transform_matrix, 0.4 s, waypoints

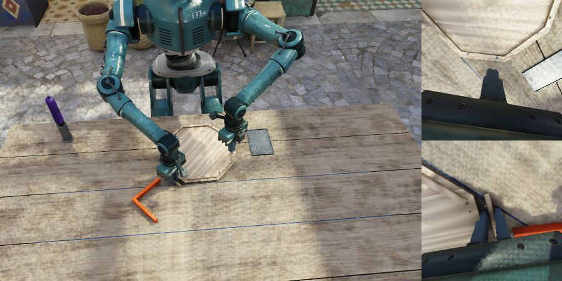R 547 -69 13, 0 0 -100, 73 -68 0, 14. L 491 162 112, 0 0 -100, -64 77 0, 0. Base. Camera 1291 6 1064, -66 6 -75, 9 100 0
right matrix: 0.682 0.731 -0.003 0.547 0.731 -0.682 0.004 -0.069 0.001 -0.004 -1.000 0.013; gripper: 0.014
left matrix: -0.768 -0.640 -0.003 0.491 -0.640 0.768 -0.005 0.162 0.005 -0.002 -1.000 0.112; gripper: 0.000
base: 0.000 0.000 0.000

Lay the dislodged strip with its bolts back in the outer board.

right matrix: 0.682 0.731 -0.002 0.547 0.731 -0.682 0.004 -0.069 0.001 -0.004 -1.000 0.013; gripper: 0.000
left matrix: -0.771 -0.637 -0.003 0.491 -0.637 0.771 -0.009 0.161 0.008 -0.005 -1.000 0.112
